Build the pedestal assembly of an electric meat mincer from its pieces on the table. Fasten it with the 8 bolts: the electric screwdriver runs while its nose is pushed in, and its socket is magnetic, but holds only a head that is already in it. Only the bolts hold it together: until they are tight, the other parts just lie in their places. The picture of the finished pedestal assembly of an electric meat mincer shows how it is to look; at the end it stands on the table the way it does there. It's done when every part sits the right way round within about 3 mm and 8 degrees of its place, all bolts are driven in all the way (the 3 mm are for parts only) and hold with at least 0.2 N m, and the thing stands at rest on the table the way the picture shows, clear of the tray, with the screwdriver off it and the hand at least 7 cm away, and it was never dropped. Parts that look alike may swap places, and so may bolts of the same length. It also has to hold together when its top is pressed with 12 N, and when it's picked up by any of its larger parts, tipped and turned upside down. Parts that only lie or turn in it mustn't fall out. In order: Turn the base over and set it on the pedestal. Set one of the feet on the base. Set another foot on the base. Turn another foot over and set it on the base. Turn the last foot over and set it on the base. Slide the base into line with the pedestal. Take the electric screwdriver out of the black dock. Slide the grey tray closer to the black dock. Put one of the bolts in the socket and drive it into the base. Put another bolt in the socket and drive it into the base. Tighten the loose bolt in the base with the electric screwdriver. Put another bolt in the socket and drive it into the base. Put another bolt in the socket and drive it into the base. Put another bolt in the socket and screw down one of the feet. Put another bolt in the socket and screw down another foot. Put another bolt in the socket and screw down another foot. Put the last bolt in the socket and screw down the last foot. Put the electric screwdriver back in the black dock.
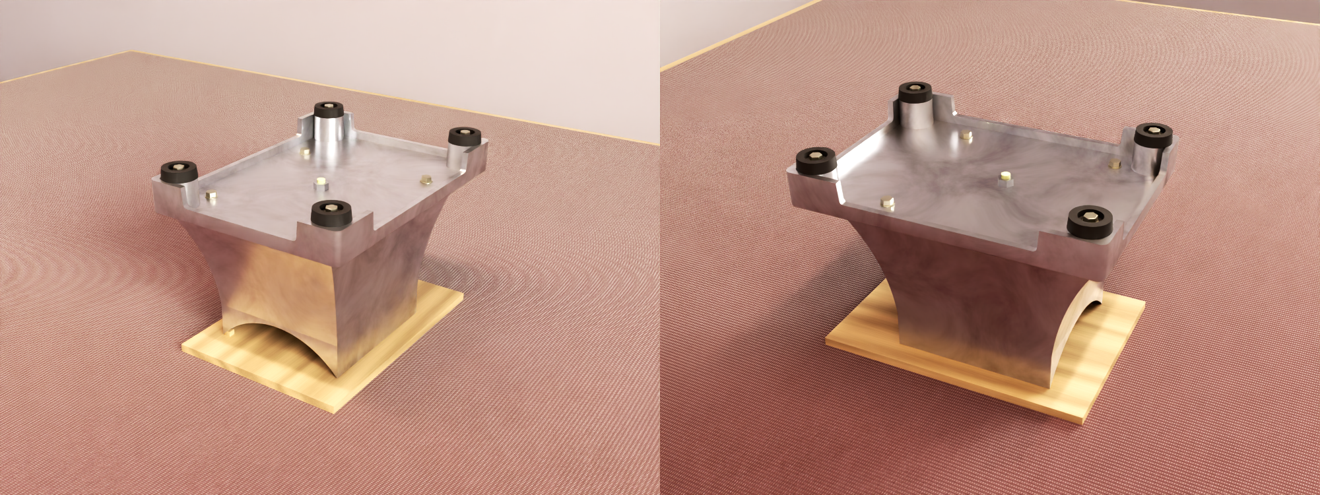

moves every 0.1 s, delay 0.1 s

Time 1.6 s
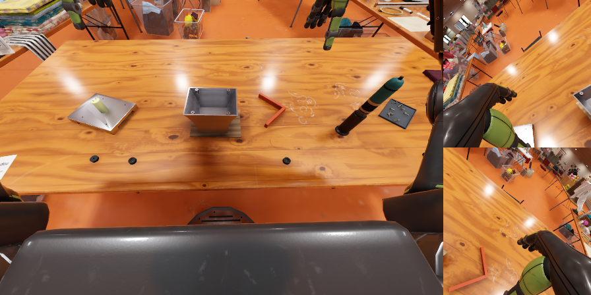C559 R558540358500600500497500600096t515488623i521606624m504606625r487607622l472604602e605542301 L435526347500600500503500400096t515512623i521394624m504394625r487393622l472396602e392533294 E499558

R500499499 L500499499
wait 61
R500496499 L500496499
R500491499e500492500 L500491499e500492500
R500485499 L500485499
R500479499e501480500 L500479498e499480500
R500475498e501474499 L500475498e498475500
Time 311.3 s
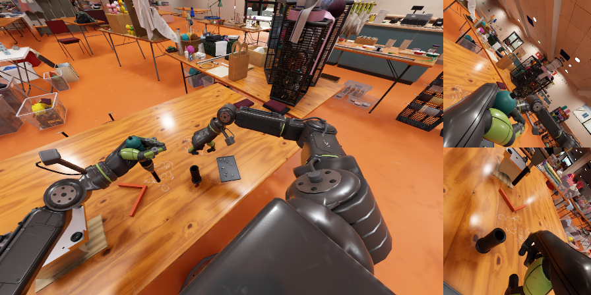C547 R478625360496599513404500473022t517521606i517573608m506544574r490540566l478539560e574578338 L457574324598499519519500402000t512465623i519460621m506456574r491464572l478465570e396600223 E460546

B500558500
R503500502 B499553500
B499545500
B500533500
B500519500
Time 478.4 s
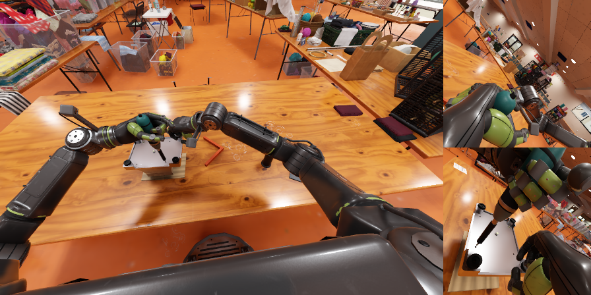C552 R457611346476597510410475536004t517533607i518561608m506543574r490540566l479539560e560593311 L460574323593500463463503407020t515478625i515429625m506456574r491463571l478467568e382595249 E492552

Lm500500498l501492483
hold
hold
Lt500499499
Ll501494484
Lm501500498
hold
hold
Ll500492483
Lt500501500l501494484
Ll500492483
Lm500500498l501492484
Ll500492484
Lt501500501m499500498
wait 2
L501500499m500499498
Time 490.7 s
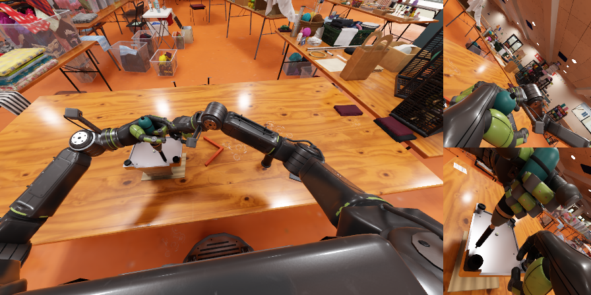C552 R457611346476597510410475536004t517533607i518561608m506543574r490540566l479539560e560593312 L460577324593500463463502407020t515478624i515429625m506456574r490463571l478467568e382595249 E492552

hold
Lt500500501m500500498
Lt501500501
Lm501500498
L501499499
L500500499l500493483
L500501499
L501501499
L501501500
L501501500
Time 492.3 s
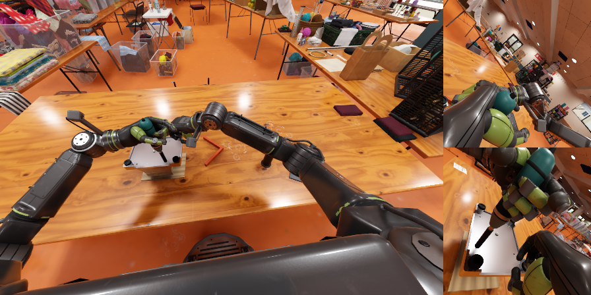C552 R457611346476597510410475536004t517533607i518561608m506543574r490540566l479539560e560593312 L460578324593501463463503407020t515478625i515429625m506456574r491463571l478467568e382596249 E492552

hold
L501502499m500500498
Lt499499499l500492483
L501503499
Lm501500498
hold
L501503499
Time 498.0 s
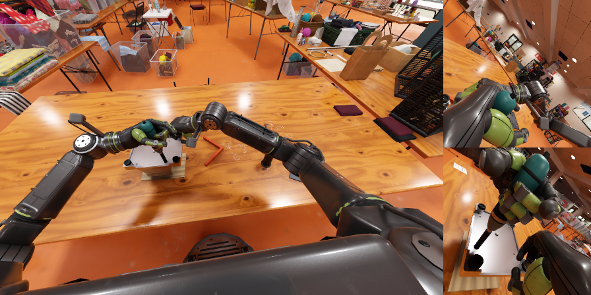C552 R457611347476597510410475536004t517533607i518561608m506543574r490540566l479539560e559593312 L460580324593501463462503407020t515478624i515429625m506457574r490463571l479466568e383596249 E492552

hold
hold
Lt500500501
hold
hold
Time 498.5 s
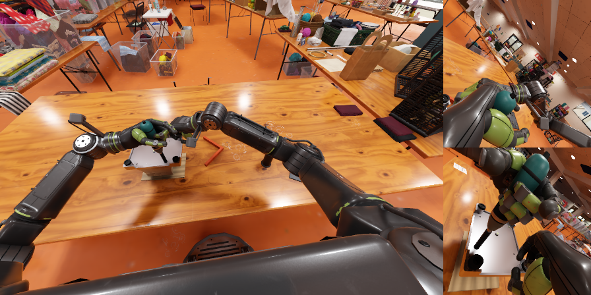C552 R457611347476597510410475536004t517533607i518561608m506543574r490540566l479539560e559593312 L460580324593501462462503407020t515478624i515429625m506456574r490463571l479467568e383597249 E492552

hold
hold
Lm500500499
Lt499498499
hold
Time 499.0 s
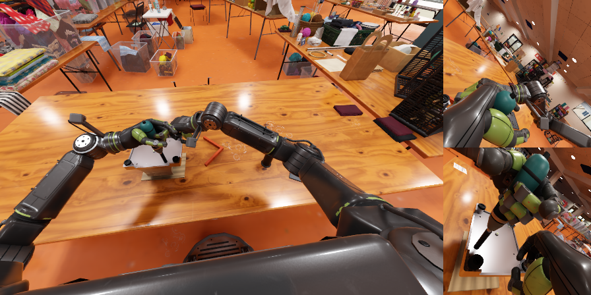C552 R457611347476597510410475536004t517533607i518561608m506543574r490540566l479539560e559593312 L460580324593501462462503407021t515479625i515429625m506456574r490463571l479467568e383597249 E492552

L501501499
L501498499
L501496499r500494489l500493483
L501494499
R499499502500501501500 L501490499t501500500
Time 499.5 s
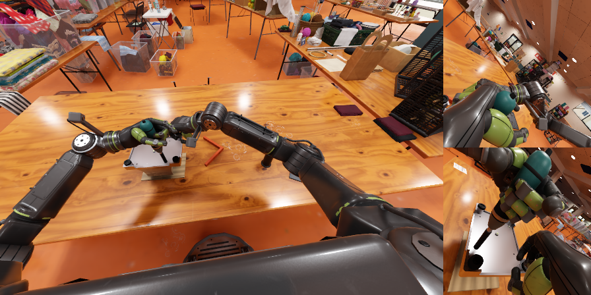C552 R457611347476597510410475536004t517533607i518561608m506543574r490540566l479539560e560593312 L460579324593501462462503407019t514477624i515429625m506456575r490463571l479467568e382596249 E492552

R495498507501503501500 L501483498
R490495514502506503500 L501479498
R484493521503510504500 L499475501m500500498
R480494528503512505500 L492472507500499500500
R477495532504514506500 L483470514499497500500
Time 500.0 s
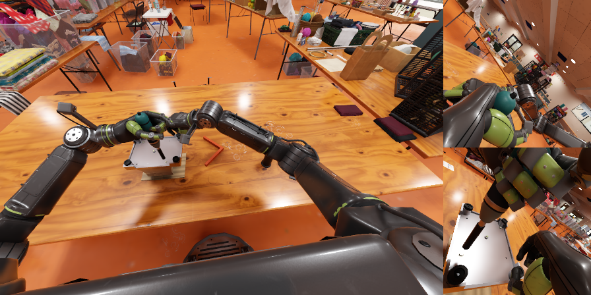C552 R454610352474596513414471541004t517533607i518561608m506543574r490540566l479539560e554593312 L460572324593500463463503407020t515477624i515429625m506456575r491463571l478467568e381593251 E492552

R477495532504514506500 L476470521499496500500
R479495527504512506500 L473472526499497500500t500501500r499494489e498483519
R485495520504509505500 L471477529499498500500m501500498
R491496513503507503500 L469485531
R496497508502504502500 L468496529501500501500
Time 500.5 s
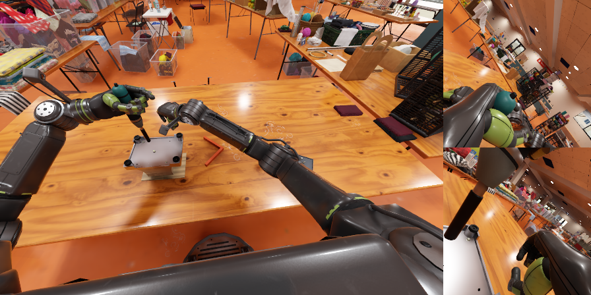C552 R441608368469592525429460558004t517533607i518561608m506543574r490540566l479539560e541592311 L446557336594498467467501406020t515478624i515429625m506456574r491463571l478467568e380586259 E492552

L468508526502503502500m500500498
L474518519501504502500t500499500
L484523511501503501500
L494524505501502501500
R501498498 L499524501
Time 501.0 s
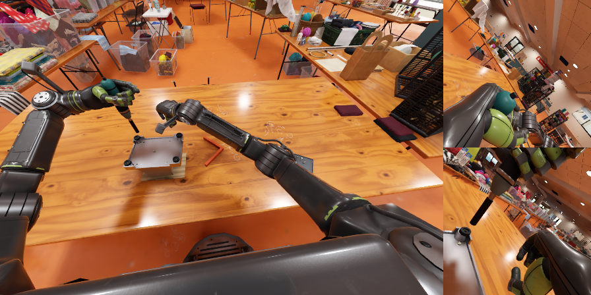C552 R439608371469591528432458560004t517533607i518561608m506543574r490540566l479539560e538592310 L431563348593499463463502407020t515478624i515429625m507457574r491463571l478467568e386584270 E492552

L501521499m499499498
L501516498
R501499499 L502509498
Lm500500498
hold
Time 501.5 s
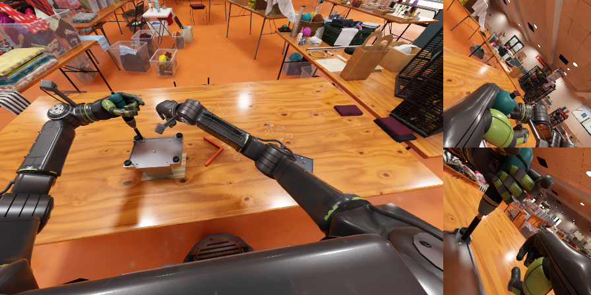C552 R439608371469591528432458560004t517533607i518561608m506543574r490540566l479539560e538592310 L430574349593499463463502407020t515478624i515429625m506456574r490463571l478467568e388587271 E492552

hold
L501498499
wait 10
Lm501500499
hold
hold
hold
Lm500500498
hold
Lm499500498
hold
hold
hold
Lt500499501
hold
hold
Lt500499500l500492484
hold
Lt500499499
hold
hold
hold
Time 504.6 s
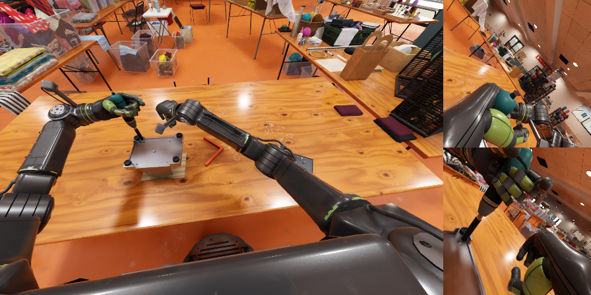C552 R439608371469591528432458560004t517533607i518561608m506543574r490540566l479539560e538592310 L430574349593499463463502407019t515477624i515429625m506456574r490463571l478467568e388587271 E492552

Lm501499498
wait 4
Lt500501500
Lm499500498
L501499498
L500502498
L500503498
L501503498
L501503498
L502503498t500499500e499498500
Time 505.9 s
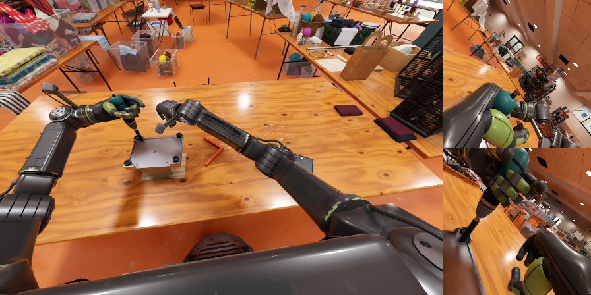C552 R439608371469591528432458560004t517533607i518561608m506543574r490540566l479539560e538592310 L430576349593499463463502407021t515478624i515429625m506456574r490463571l478467568e389588270 E492552

L502502499
L501501499
L502501499
L502500499
L502500499
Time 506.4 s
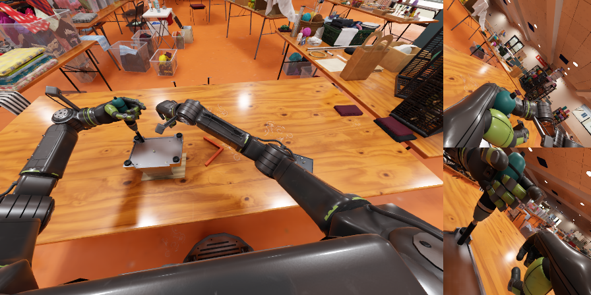C552 R439608371469591528432458560004t517533607i518561608m506543574r490540566l479539560e538592310 L430578349593499463463502407020t515478624i515429625m506456574r490463571l478467568e388588270 E492552

hold
hold
Lm501500499
hold
hold
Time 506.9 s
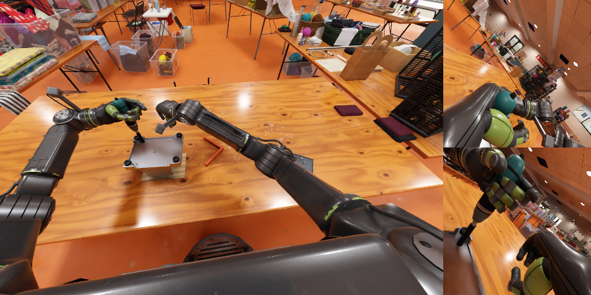C552 R439608371469591528432458560004t517533607i518561608m506543574r490540566l479539560e538592310 L430578349593499463463502407020t515478624i515429625m506456574r490463571l478467568e389588270 E492552

hold
Lm500500498
hold
Lm499500498
hold
hold
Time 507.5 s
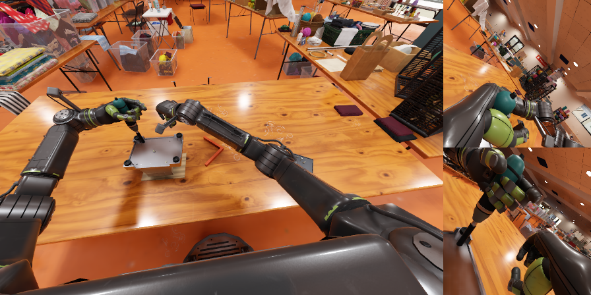C552 R439608371469591528432458560004t517533607i518561608m506543574r490540566l479539560e538592310 L430578349593499463463502407020t515478624i515429625m506456574r490463571l478467568e389588270 E492552

L501498499
L502498500
L503498500
L504498499
L503498497
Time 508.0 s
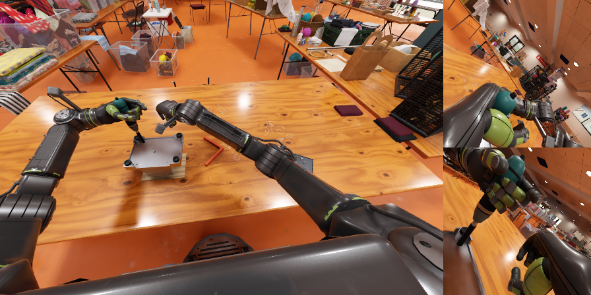C552 R439608371469591528432458560004t517533607i518561608m506543574r490540566l479539560e538592310 L430579349593499463463501407020t515478624i515429625m506456574r490463571l478467568e389588271 E492552

L502498496
L501497496
L500497496
L499497498m501500498
L499497499
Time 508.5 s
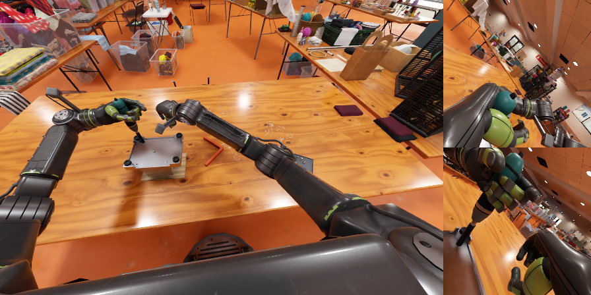C552 R439608371469591528432458560004t517533607i518561608m506543574r490540566l479539560e538592310 L430578348593499462463502407020t515478624i515429625m506456574r490463571l478467568e388588269 E492552

L500497500
L501498501m500500498
L502498502t500500501
L503498501r500494489
L505498500
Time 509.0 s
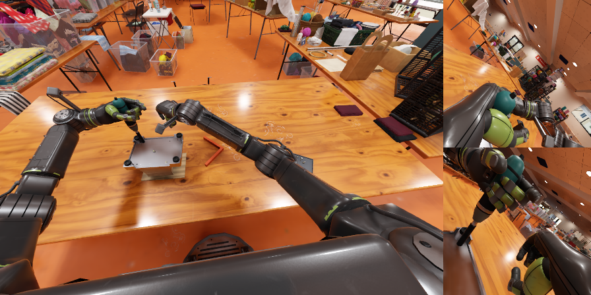C552 R439608371469591528432458560004t517533607i518561608m506543574r490540566l479539560e538592310 L430578349593499463463502407020t515478625i515429625m507456574r490463571l478467568e389588271 E492552

L505498498
L504498496
L502498496t500499499m499500498
L500498496
hold
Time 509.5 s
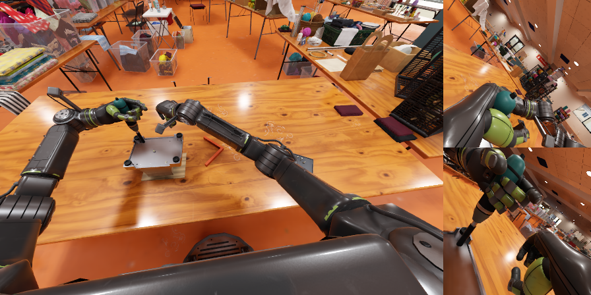C552 R439608371469591528432458560004t517533607i518561608m506543574r490540566l479539560e538592310 L430579349593500463463502407020t515478625i515429625m506456574r491463571l478467568e389588270 E492552

L500498498
L501498499r499494489
L501499500m500500498
hold
L501500499
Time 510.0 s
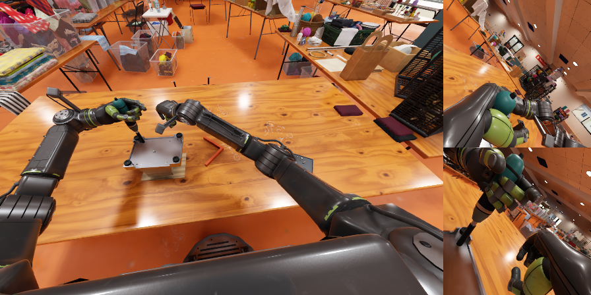C552 R439608371469591528432458560004t517533607i518561608m506543574r490540566l479539560e538592310 L430579349593499462462502407020t515477624i515429625m506457574r491463571l478467568e389588270 E492552

hold
Lm501500498
hold
L501501499
hold
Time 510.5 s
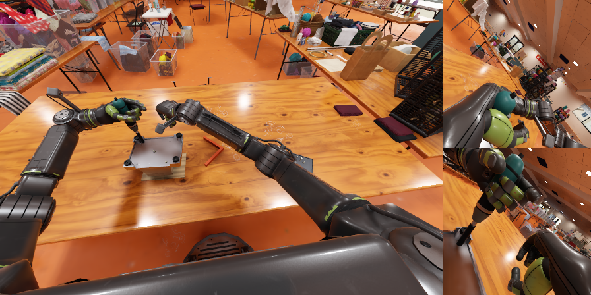C552 R439608371469591528432458560004t517533607i518561608m506543574r490540566l479539560e538592310 L430579349593500463463502407020t515477624i515429625m507457574r491463571l478467568e388588270 E492552

L501501499
L501501499m500499499
hold
L501501499
L501502499t500501500m499500498
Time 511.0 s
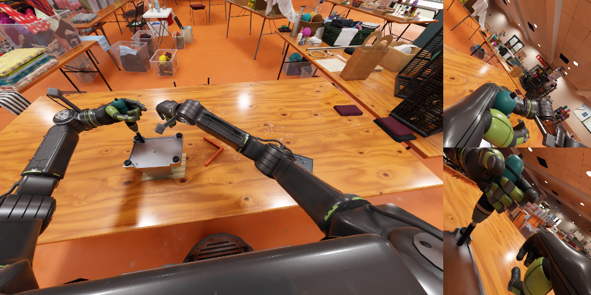C552 R439608371469591528432458560004t517533607i518561608m506543574r490540566l479539560e538592311 L430579349593500463463502407020t515477624i515429625m507456575r491463571l478467568e388588270 E492552

hold
hold
L501502499
hold
L501502499t500499500
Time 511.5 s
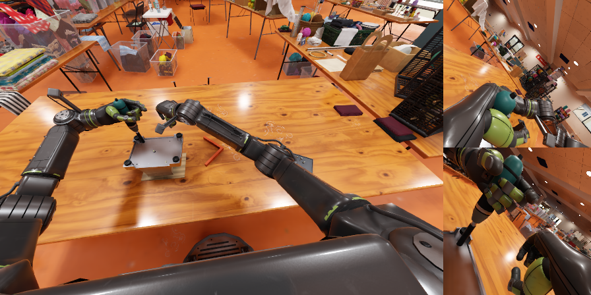C552 R439608371469591528432458560004t517533607i518561608m506543574r490540566l479539560e538592311 L430579349593500463463502407021t515478624i515429625m506456574r491463571l478467568e388589270 E492552

L501503499
hold
Lm500500498l499493484
L502502500
L502503500
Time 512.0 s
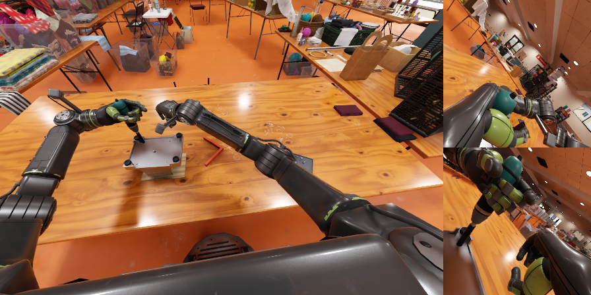C552 R439608371469591528432458560004t517533607i518561608m506543574r490540566l479539560e538592311 L430580349593500463463502407020t515478624i515429625m506456574r491463571l478467568e388589271 E492552

hold
L500503499l500492484
hold
Lm501500498
L501503499
